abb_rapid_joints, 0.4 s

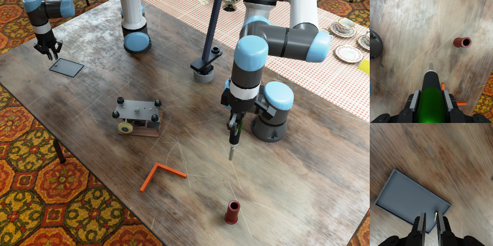R joints -37 1 130 132 91 88, 466 -560 857, 1 -2 -100, 81 -58 2, 16. L joints -29 -28 112 84 90 -103, 381 441 1102, 0 0 -100, 96 27 0, 31. Camera 925 739 1859, -46 -43 -78, -68 73 0
T_ROB_R: MoveAbsJ [-37.3,0.5,129.8,132.2,90.7,88.2], vmax, fine, tool0;
T_ROB_R: g_MoveTo 15.9;
T_ROB_L: MoveAbsJ [-28.8,-27.8,111.5,83.8,89.8,-103.2], vmax, fine, tool0;
T_ROB_L: g_MoveTo 30.9;

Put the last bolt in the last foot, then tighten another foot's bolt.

T_ROB_R: MoveAbsJ [-41.3,7.5,131.0,138.9,89.2,89.8], vmax, fine, tool0;
T_ROB_L: MoveAbsJ [-28.5,-27.7,111.4,83.8,90.0,-103.0], vmax, fine, tool0;
T_ROB_L: g_MoveTo 1.0;
